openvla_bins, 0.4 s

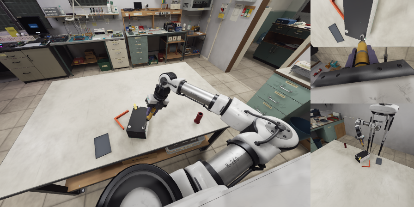R -24 56 604, -36 72 60, 88 5 48, 30. Base. Head -17 47. Camera 715, 0 -69 -73

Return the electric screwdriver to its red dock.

131 125 127 127 124 131 2 128 128 128 128 128
